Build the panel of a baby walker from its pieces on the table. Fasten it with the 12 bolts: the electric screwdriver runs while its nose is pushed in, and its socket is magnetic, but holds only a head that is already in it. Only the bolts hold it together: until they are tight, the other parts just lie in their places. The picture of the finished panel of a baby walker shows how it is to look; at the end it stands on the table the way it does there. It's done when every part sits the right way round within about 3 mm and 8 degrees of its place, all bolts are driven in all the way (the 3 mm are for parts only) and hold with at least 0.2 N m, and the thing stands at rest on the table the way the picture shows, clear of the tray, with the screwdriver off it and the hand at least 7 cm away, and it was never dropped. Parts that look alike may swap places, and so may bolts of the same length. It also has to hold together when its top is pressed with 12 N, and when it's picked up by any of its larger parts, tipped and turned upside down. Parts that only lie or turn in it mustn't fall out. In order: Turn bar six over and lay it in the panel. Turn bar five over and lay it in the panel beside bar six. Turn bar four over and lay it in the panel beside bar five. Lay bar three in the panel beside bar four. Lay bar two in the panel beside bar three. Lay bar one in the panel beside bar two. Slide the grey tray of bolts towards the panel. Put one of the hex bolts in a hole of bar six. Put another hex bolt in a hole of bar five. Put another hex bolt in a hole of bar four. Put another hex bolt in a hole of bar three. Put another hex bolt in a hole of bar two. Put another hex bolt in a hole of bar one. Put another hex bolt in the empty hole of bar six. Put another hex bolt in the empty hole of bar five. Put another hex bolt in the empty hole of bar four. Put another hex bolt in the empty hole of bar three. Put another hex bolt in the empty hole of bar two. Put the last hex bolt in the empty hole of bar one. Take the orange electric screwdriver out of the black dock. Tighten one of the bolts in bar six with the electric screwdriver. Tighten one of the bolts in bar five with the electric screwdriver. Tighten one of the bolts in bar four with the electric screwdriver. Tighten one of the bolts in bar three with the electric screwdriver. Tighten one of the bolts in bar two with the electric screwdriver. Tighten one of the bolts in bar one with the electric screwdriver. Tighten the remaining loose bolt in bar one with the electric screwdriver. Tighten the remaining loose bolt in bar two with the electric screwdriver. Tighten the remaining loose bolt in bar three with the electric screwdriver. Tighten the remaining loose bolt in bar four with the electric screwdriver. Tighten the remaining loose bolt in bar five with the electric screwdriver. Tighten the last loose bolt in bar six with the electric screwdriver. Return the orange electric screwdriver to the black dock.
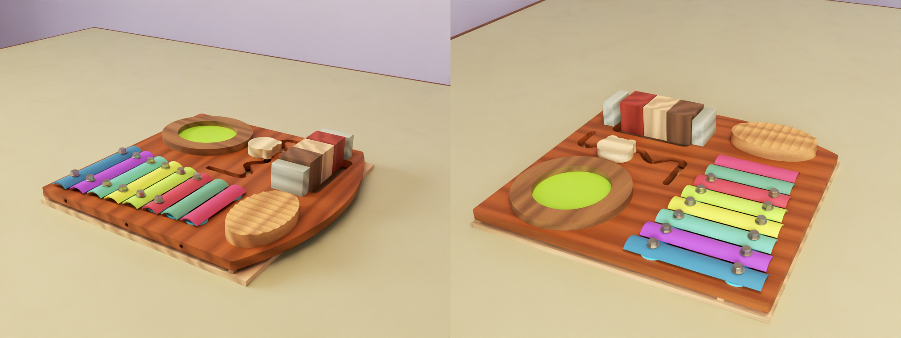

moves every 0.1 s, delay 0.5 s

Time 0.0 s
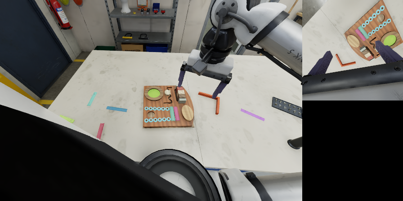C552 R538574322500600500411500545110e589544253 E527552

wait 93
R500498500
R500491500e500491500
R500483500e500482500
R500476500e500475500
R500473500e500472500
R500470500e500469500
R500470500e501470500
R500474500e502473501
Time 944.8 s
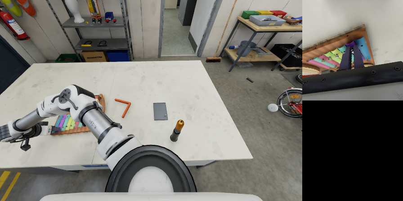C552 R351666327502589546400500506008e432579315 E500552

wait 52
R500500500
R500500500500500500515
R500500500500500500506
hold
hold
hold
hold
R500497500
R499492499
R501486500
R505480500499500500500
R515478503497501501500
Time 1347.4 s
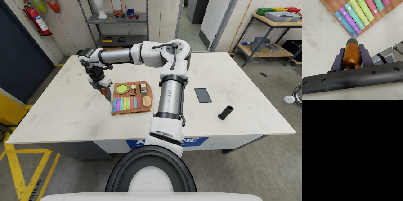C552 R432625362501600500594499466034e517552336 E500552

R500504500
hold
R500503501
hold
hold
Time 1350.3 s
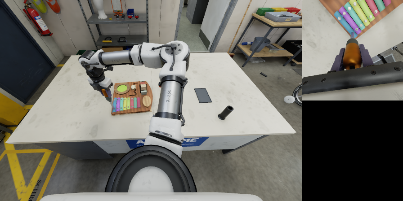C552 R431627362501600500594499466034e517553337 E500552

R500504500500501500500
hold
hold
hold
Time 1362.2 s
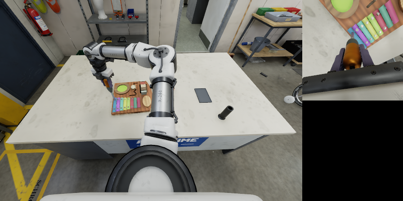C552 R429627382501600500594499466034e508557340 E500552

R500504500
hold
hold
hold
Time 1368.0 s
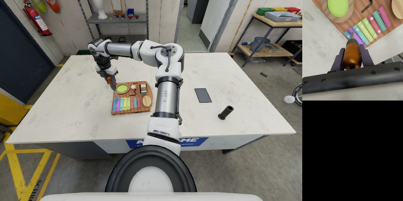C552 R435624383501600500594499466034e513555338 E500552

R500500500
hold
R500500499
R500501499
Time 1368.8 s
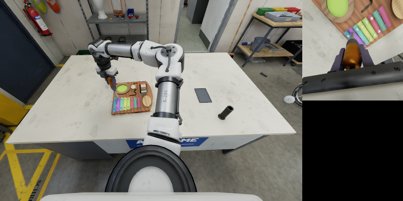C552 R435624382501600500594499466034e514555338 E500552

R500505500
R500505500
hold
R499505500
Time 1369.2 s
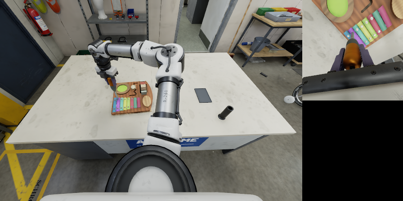C552 R435625382501600501594499466034e514555338 E500552

hold
R500505501
R501504500
hold
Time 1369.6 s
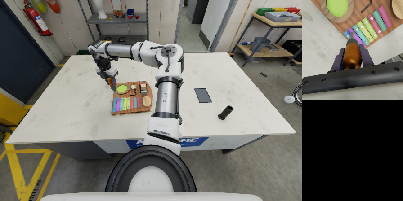C552 R435625382501600500594499466034e513556338 E500552

hold
R500504500
hold
hold
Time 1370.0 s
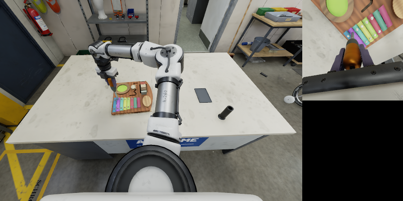C552 R435626382501600500594499466034e513556338 E500552

R500504500
hold
R500504500
hold
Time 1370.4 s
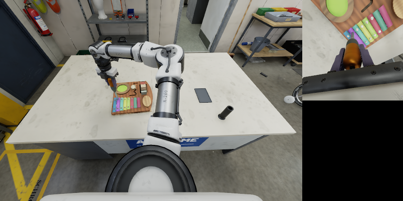C552 R435626382501600500594499466034e514556338 E500552

R500504500
hold
R500504500
R500504500
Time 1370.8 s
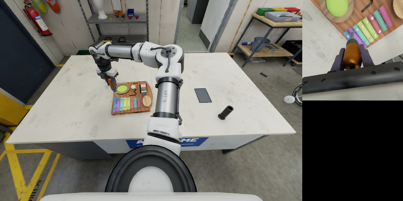C552 R435626382501600500594499466034e513556338 E500552

hold
hold
hold
R500504499
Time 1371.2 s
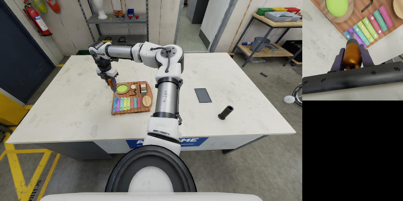C552 R435627382501600500594499466034e513556338 E500552

hold
hold
R500504500
R501504500
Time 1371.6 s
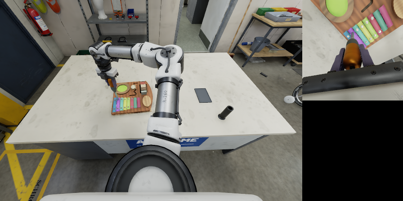C552 R435627382501600500594499466034e513556338 E500552

hold
hold
hold
R500504500
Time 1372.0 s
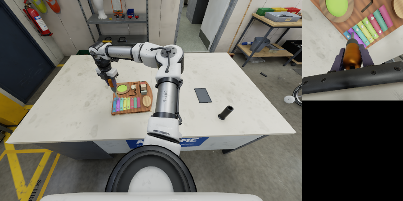C552 R435627382501600501594499466034e513556338 E500552

hold
hold
hold
hold
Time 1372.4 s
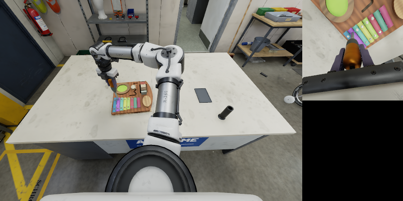C552 R435627382501600500594500466035e514557338 E500552

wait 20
R501499500
R501492501
R506489501
R513487501
R516492501
R514498501
R509501501
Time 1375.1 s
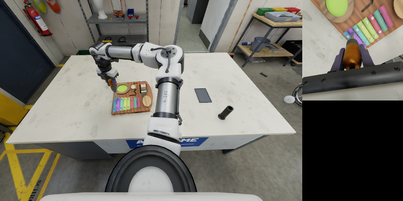C552 R436627382501600500594500466035e514556338 E500552

hold
hold
R500499500
hold
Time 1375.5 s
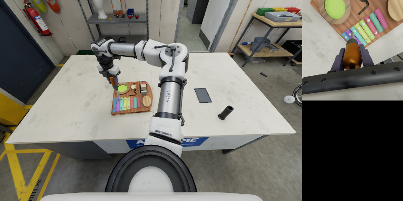C552 R440623383501600500594499466035e518554337 E500552

hold
hold
hold
hold
hold
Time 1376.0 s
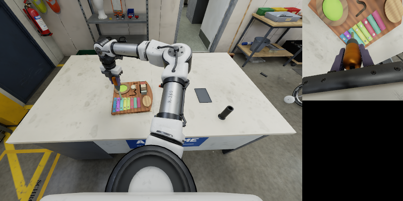C552 R442624383501600500594499466035e519554336 E500552

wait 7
R500500500
R500501500
R500502500
hold
R500500500
R499500500
hold
R498501500
R499502499
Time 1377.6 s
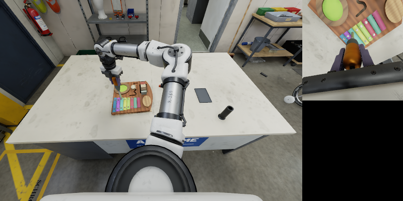C552 R442624383501600500594499466035e519555337 E500552

R499503499
R500504500
R500504500
R499504500
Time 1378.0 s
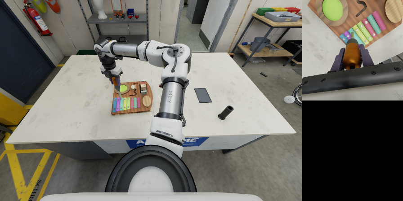C552 R442625383501600500594499466035e518555337 E500552

R499505500
R499505500
R500504500
hold
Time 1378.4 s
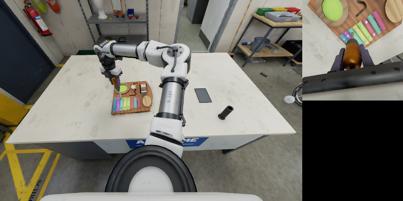C552 R442625383501600500594499466035e518555337 E500552

hold
R500504500
hold
hold
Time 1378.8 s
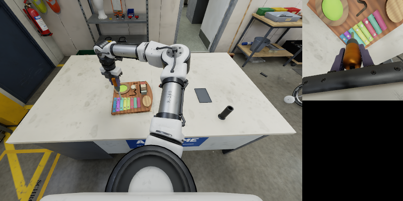C552 R441626383501600500594499466035e518555337 E500552

hold
hold
R500504499
hold
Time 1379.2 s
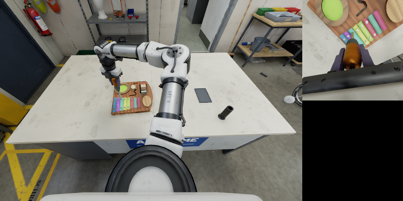C552 R441626383501600500594499466035e518555337 E500552

R500504500
hold
R500504500
R500504500
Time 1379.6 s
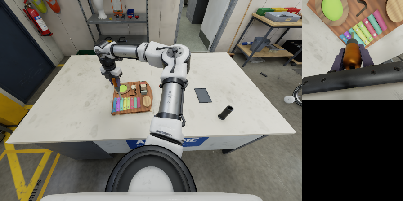C552 R441626383501600500594499466035e518555337 E500552

R501504500
hold
hold
R500504500
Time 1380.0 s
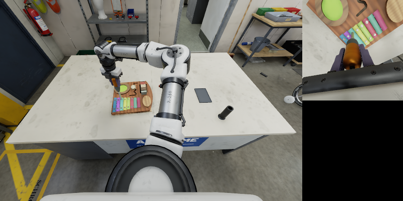C552 R441626383501600500594499466035e518556337 E500552

hold
R500504500
R500504500
hold
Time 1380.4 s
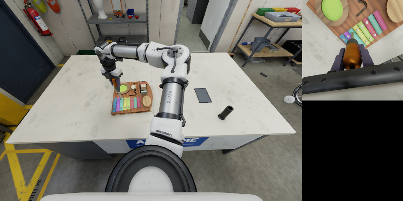C552 R441627383501600500594499466035e519556337 E500552

R500504501
hold
R501504500
hold
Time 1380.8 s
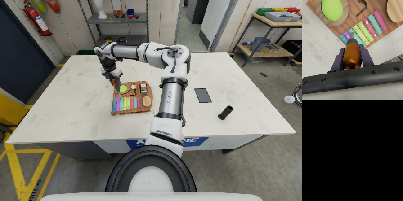C552 R441627383501600500594499466035e518556337 E500552

R500504500
hold
R499504500
hold
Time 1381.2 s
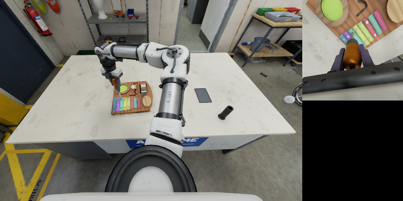C552 R441627383501600500594499466035e518556337 E500552

hold
hold
hold
hold
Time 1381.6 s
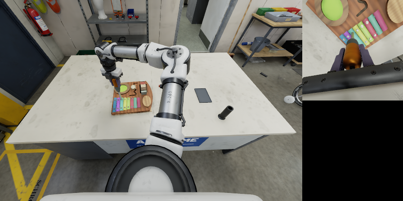C552 R441627383501600500594499466035e518556337 E500552

hold
hold
hold
hold
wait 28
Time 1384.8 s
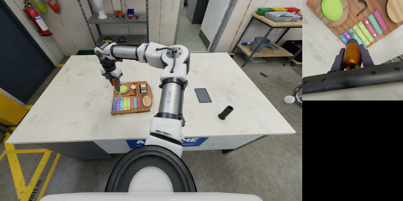C552 R441627383501600500594499466035e518556337 E500552

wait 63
R500500500
R500494499
R504489500
R511486500
R516488501
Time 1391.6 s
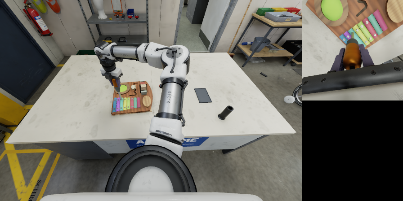C552 R441627383501600500594499466035e518556337 E500552

R516496501
R512501501
hold
hold
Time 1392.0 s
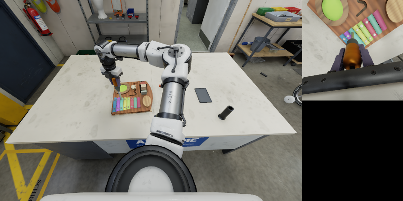C552 R443624382501600500594499466035e520554336 E500552

hold
hold
hold
hold
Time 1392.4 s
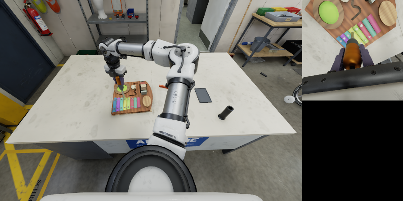C552 R448623383501600500594499466035e524554335 E500552

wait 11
R499500500
R499501500
R499501499
R500501499
R500501500
hold
R499500500
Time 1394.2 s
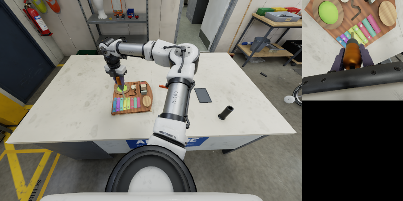C552 R448624383501600500594499466035e524554335 E500552

R499501500
hold
R500502501
R500503501
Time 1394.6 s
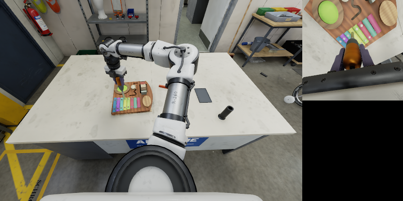C552 R448624383501600500594499466035e524554335 E500552

R500504501
R500504500
R500504500
R500505499
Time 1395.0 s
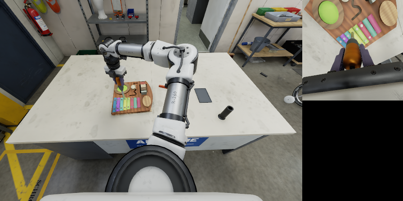C552 R448624383501600500594499466035e523554335 E500552

hold
R500505500
hold
hold
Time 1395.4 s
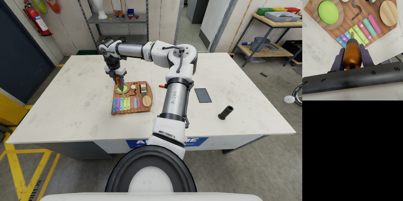C552 R447625383501600500594499466035e523554336 E500552

R501503500
hold
hold
R500504500
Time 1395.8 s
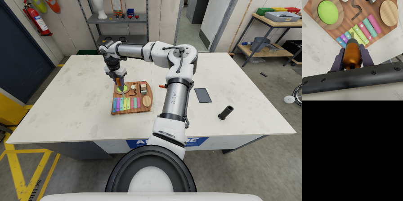C552 R448626383501600500594499466035e523555336 E500552

hold
hold
hold
R500504500
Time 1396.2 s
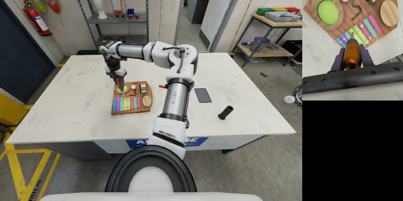C552 R448626383501600500594499466035e524555335 E500552

hold
hold
R500504500
hold
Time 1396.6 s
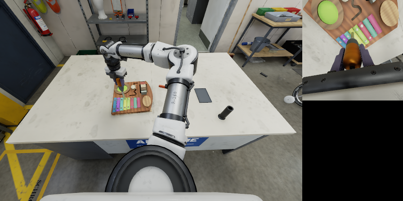C552 R448626383501600500594499466035e523555336 E500552

R500504500
hold
R500504500
hold
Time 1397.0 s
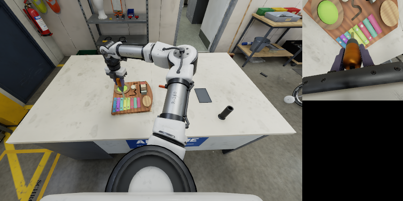C552 R448626383501600500594499466035e523555336 E500552

hold
hold
R500504500
hold
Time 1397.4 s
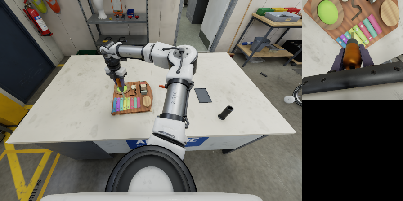C552 R448627383501600500594499466035e523555336 E500552

hold
hold
hold
R500504500
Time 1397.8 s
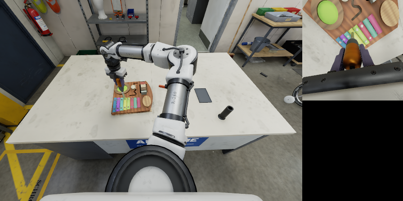C552 R448627383501600500594499466035e523555336 E500552

hold
R500504500
hold
hold
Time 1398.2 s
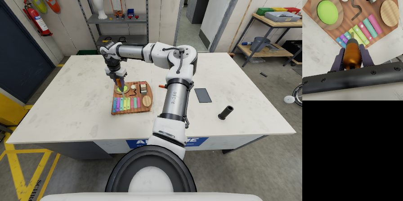C552 R448627383501600500594499466035e523555336 E500552

hold
hold
hold
hold
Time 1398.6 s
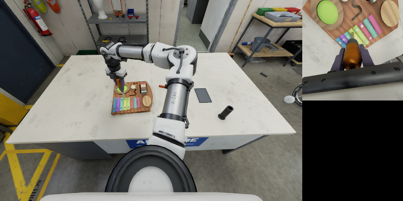C552 R448627383501600500594499466035e523556336 E500552

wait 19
R500501500
R500495500
R502490500
R508488501
R514488501
R516495501
R513501501
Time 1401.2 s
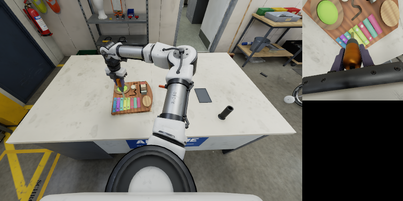C552 R448627383501600500594499466035e523555336 E500552

hold
R502500500
hold
hold
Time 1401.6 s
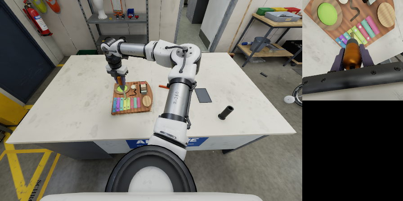C552 R452623383501600500594499466035e527553334 E500552

hold
hold
hold
hold
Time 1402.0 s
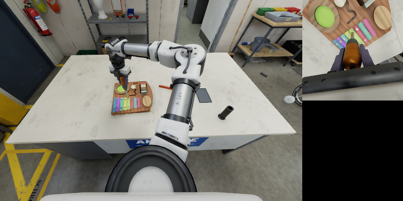C552 R454624383501600500594499466035e528553333 E500552

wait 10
R501499501
R501500501
hold
R500501500
R500501499
hold
R500501499
R499502499
hold
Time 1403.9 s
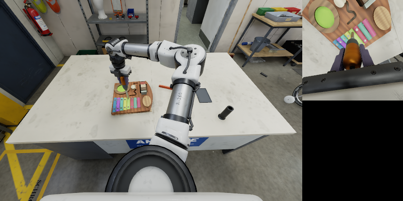C552 R454624384501600500594499466035e528554333 E500552

R500503499
R500504500
R500504500
R500504500
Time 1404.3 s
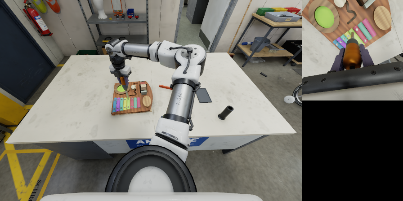C552 R454624384501600500594499466035e528554333 E500552

hold
R500503500
R500503500
R500504500
